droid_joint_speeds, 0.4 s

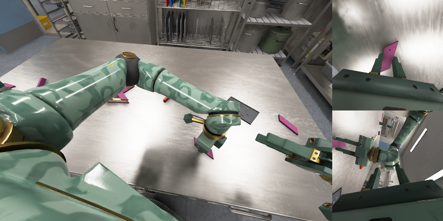R joints 50 63 -53 121 -37 47 138, 419 -99 207, 0 100 0, -50 0 87, 42. L joints 91 16 -98 105 -135 100 140, 423 13 15, -1 0 -100, 98 -19 -1, 27. Torso joints 220. Base. Head 31 52. Camera 184 38 486, 53 32 -79, 51 -86 0

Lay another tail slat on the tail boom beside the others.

[0.00, 0.00, 0.00, 0.00, 0.00, 0.00, 0.00, 0.62, 0.08, 0.00, 0.05, 0.05, 0.06, 0.07, -0.01, 1.00, 0.000, 0.000, 0.000, 0.000, 0.00, 0.00]
